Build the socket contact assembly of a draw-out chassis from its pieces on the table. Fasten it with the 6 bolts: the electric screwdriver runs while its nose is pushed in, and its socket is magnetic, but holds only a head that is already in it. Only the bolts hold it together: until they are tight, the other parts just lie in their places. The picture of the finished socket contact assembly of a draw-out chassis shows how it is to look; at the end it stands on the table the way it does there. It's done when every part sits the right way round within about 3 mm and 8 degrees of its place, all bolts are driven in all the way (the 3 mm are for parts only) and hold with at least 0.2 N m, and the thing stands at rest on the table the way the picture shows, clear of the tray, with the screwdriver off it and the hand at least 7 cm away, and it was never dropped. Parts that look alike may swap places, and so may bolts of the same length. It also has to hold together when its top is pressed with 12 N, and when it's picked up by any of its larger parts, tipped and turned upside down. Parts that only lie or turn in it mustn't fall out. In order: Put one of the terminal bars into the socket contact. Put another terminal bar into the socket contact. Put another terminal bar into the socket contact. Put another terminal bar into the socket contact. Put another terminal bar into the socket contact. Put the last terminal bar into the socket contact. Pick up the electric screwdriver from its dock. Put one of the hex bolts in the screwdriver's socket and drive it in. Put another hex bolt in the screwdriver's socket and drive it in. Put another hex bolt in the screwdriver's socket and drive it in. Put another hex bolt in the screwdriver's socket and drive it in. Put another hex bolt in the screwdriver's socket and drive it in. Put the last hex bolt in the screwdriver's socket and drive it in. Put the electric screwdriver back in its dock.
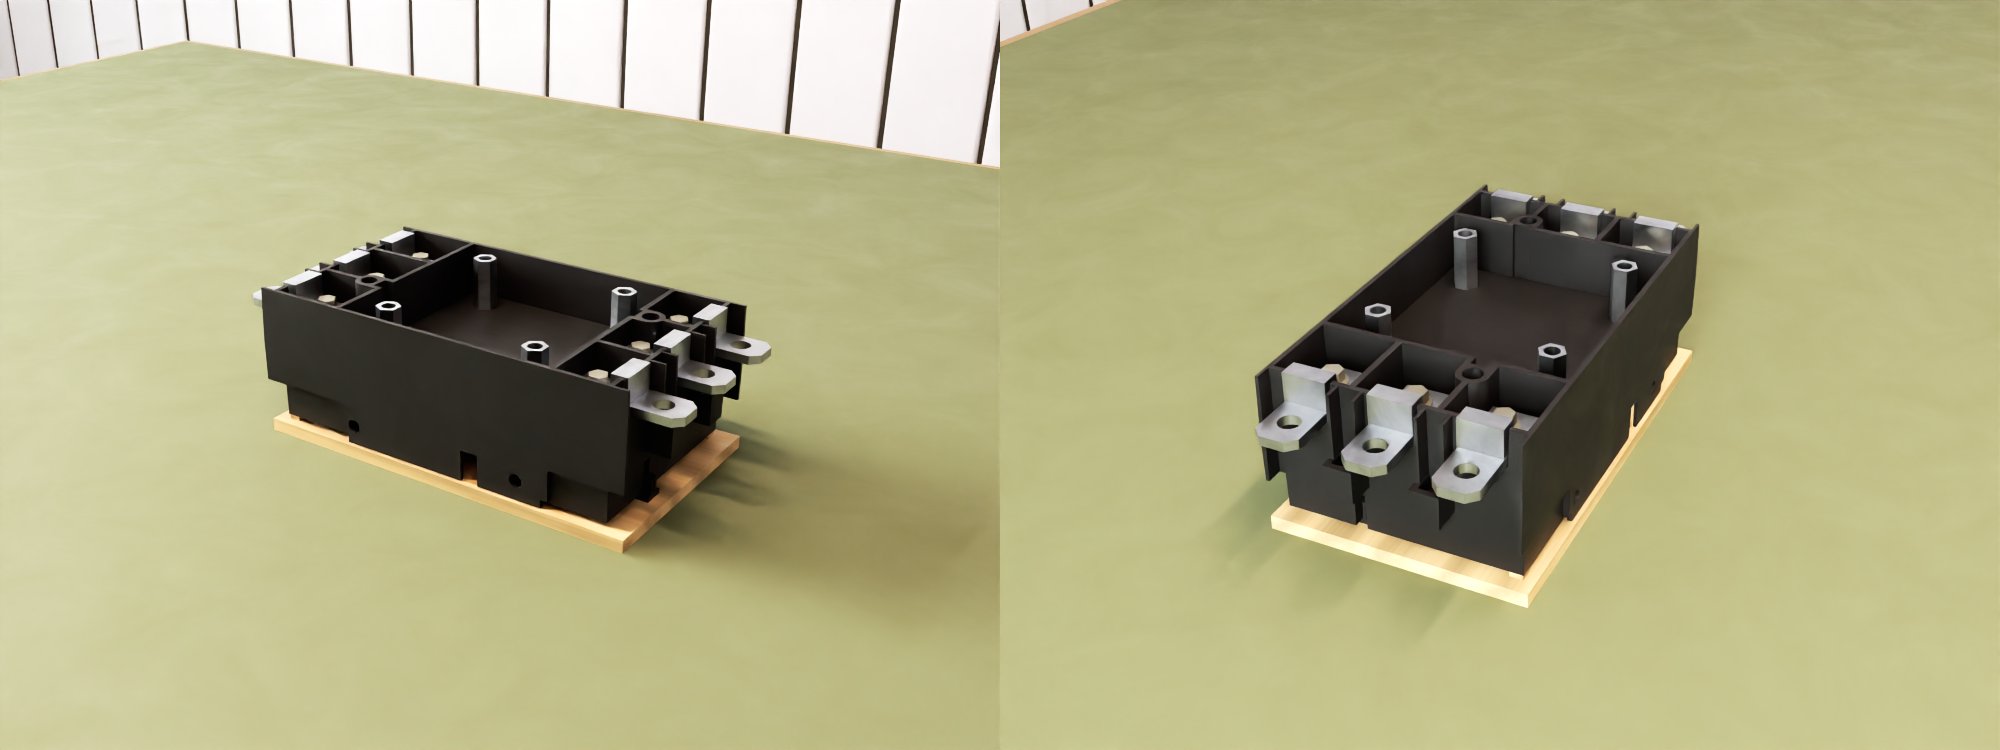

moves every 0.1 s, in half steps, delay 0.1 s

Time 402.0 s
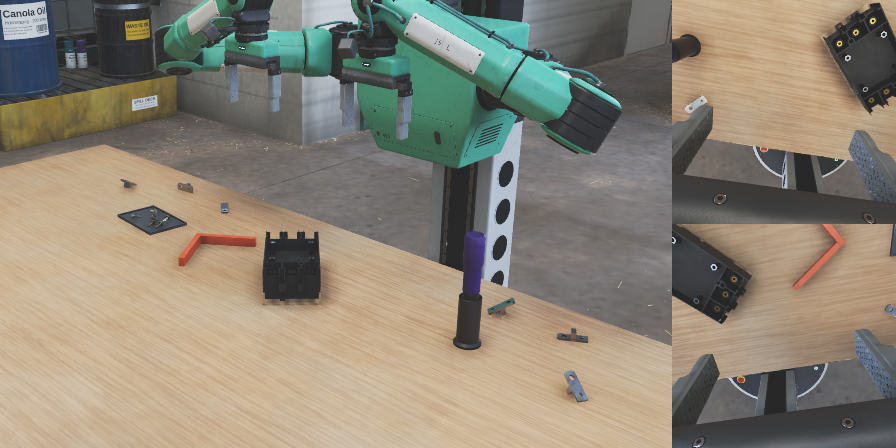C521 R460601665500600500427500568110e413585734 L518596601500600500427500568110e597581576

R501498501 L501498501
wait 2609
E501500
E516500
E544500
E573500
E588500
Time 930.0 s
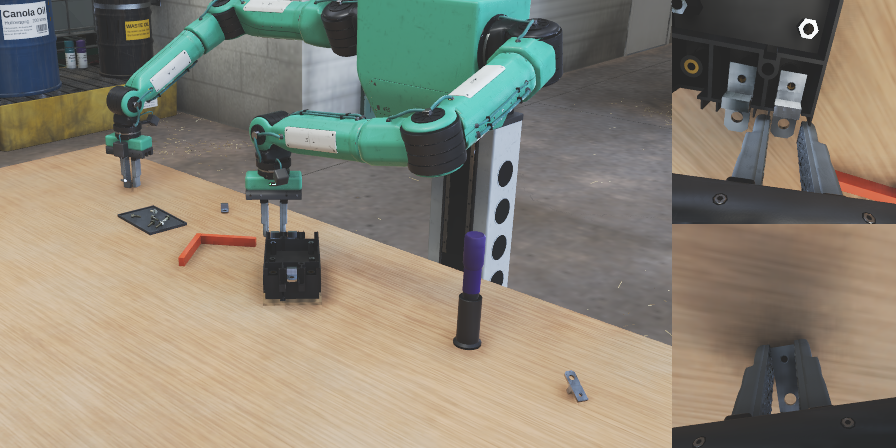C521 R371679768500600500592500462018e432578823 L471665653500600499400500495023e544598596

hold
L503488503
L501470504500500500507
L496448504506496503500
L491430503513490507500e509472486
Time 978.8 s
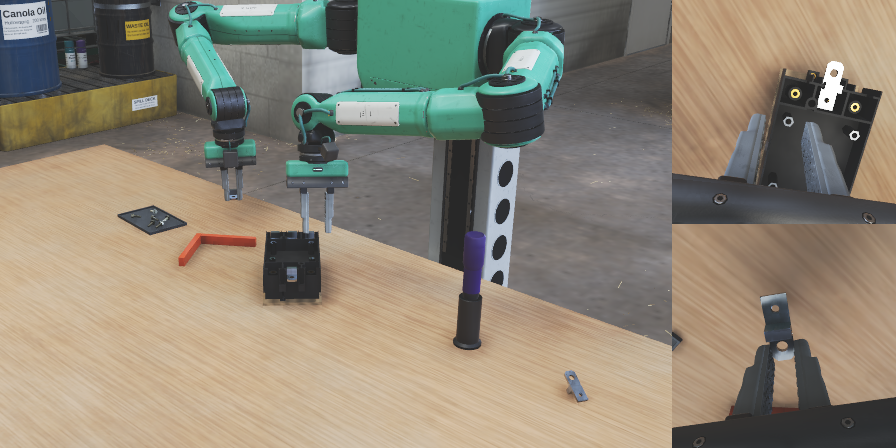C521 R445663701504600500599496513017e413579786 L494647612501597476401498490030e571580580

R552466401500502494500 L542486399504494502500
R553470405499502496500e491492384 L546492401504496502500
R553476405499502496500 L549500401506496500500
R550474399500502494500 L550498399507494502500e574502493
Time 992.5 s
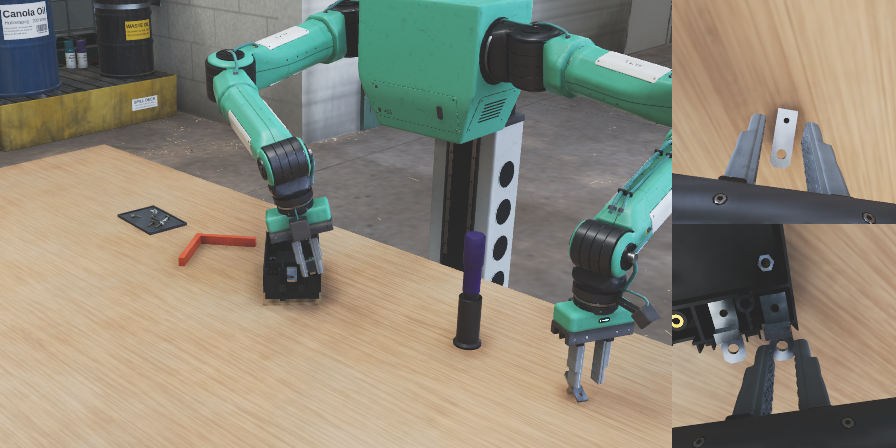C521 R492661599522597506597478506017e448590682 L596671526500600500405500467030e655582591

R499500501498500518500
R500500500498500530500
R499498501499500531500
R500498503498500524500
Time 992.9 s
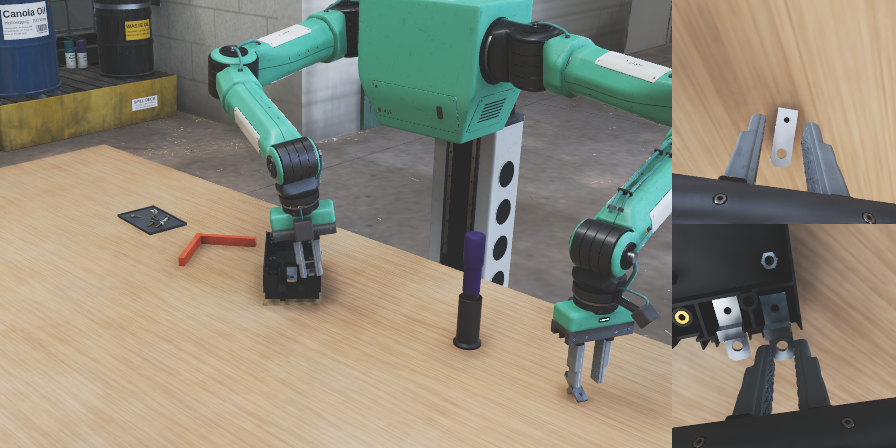C521 R491662599511599505599489506017e450587680 L596671526500600500405500467030e655582591

R503500503498500513500
R503502503
R500504503
R498508504
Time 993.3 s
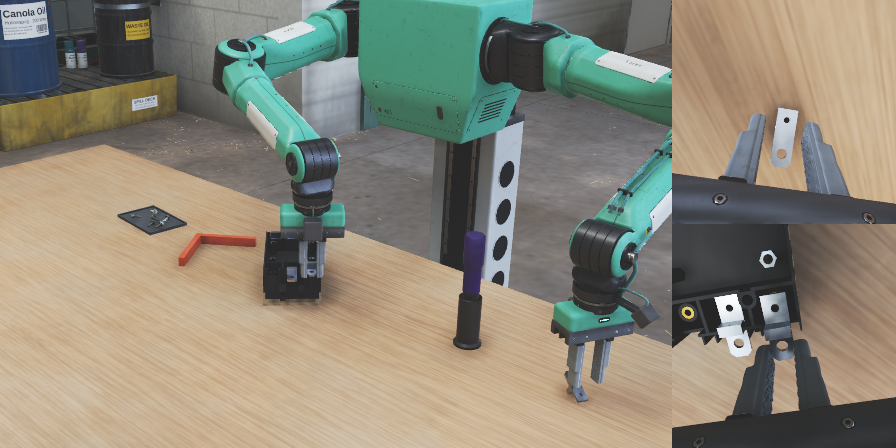C521 R491662598499600505600501506017e453584678 L596671526500600500405500467030e655582591

R497508503
R497506503
R499506501
hold
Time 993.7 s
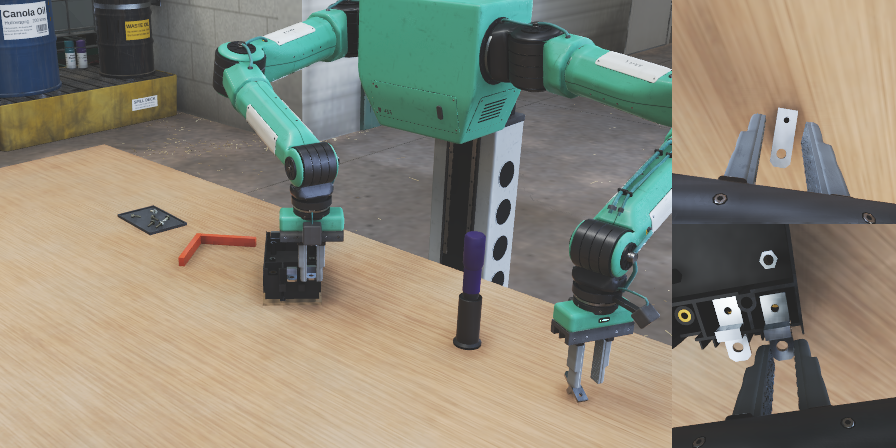C521 R491664599500600505600500506017e453585678 L596671526500600500405500467030e655582591

R498500504500500500500
R498498504
hold
hold
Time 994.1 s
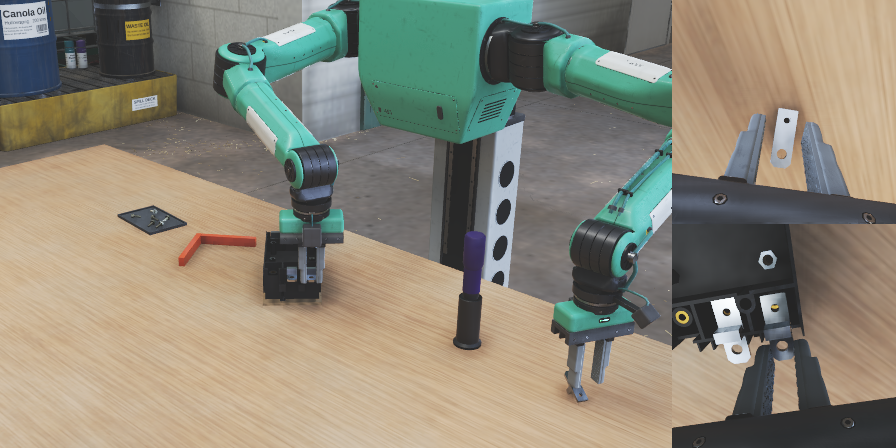C521 R491665599500600505600500506017e453585678 L596671526500600500405500467030e655582591

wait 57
L500500503
R498500507 L497506503
R498500510 L497514503
L497520503
R500498506500500500514 L497522503
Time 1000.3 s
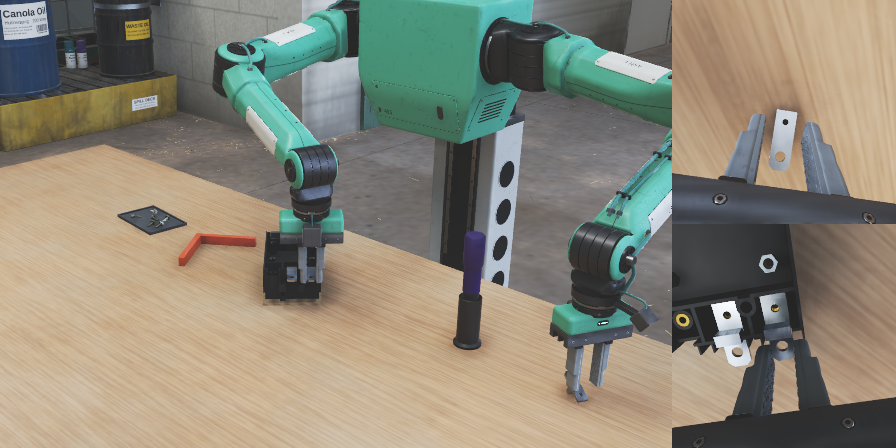C521 R491665599500600505600500506017e452585678 L596673526500600500405500467030e654583590

R498498504500500500506 L498520504
R500498503 L500514503
L500508503
R504498502 L500504503
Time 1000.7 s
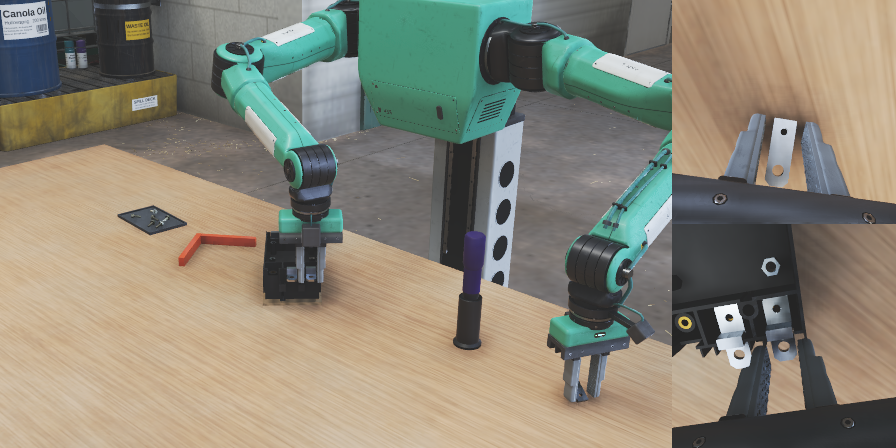C521 R491665600500600505600500505023e452585679 L595678526500600500405500467030e652584590

hold
hold
L500496503499500501470
hold
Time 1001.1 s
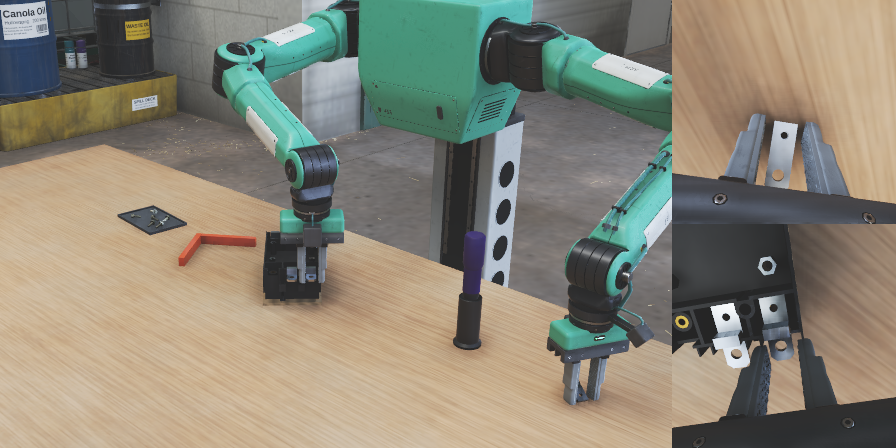C521 R491665599500600505600500506023e452586678 L595679526500600500405500467030e652584589

L500496503500500500500
hold
R500494503
R500482500
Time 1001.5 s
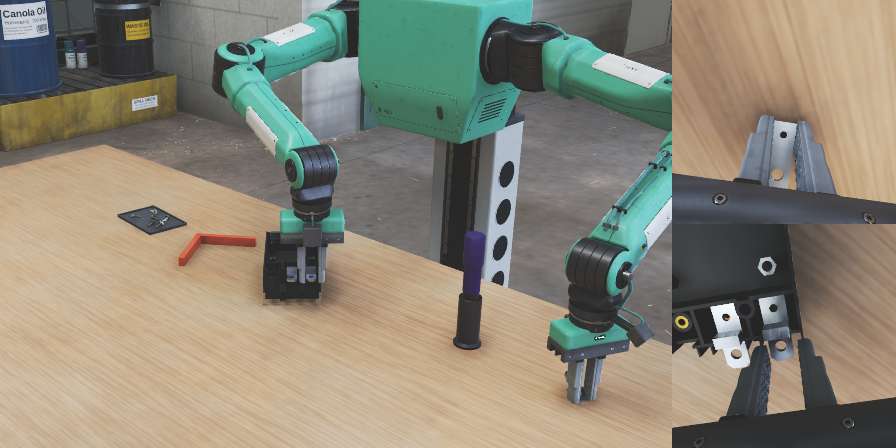C521 R491665599500600505600500506023e452586678 L595678526500600500405500467017e652584590

R501466499499500499500
R501450499496494493500
R500444500493490484507 L500494503
R500452506489486477500 L501480504
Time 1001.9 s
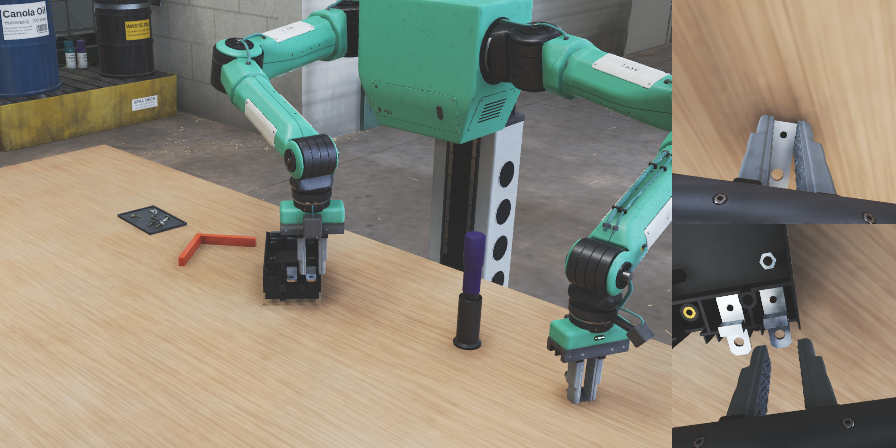C521 R492659599502600504600498507023e451583679 L595678526500600500405500467017e652584590

R503462511486482474500 L498466513500498503500
R502468517484480471500 L492452538500496508500
R502470520484480471500 L486448566500494514500
R502472523482482473500 L478448584501490521500
